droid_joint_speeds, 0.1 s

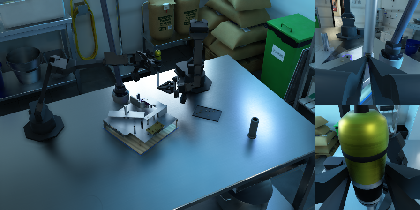R joints 70 23 64 47 35 128, 195 162 327, -11 93 -34, 99 12 0, 34. L joints 29 5 139 87 83 37, 200 163 155, -44 -89 -13, -89 45 0, 3. Camera 1635 -504 1308, -71 32 -63, 42 91 -1

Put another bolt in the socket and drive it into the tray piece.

[0.00, 0.00, 0.00, 0.00, 0.00, 0.00, 0.56, 0.00, 0.00, 0.00, 0.03, 0.00, 0.00, 0.97]
